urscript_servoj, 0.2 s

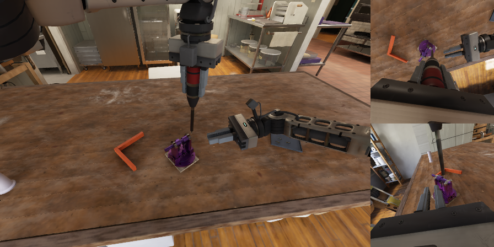R joints 62 59 -83 90 -18 56 -103, 442 -138 129, 0 98 -21, 100 0 -1, 12. L joints 118 -9 -108 52 -55 90 23, 479 -80 283, 1 0 -100, -57 -82 0, 37. Torso joints 351. Base. Camera 124 -11 473, 75 -10 -65, -13 -99 0
servoj([1.0749, 1.0346, -1.4528, 1.5643, -0.3099, 0.9831, -1.7991]) # right
rq_move(227) # right
servoj([2.0639, -0.1636, -1.8805, 0.9158, -0.9610, 1.5752, 0.4039]) # left
rq_move(170) # left
set_torso([0.351])
set_base([0.000, 0.000, 0.0000])

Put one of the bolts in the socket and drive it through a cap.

servoj([1.0681, 1.0308, -1.4535, 1.5582, -0.3092, 0.9837, -1.8078]) # right
servoj([2.0673, -0.1742, -1.9298, 0.8795, -0.9253, 1.5661, 0.5707]) # left
rq_move(255) # left
set_torso([0.354])
set_base([0.000, 0.000, -0.0003])
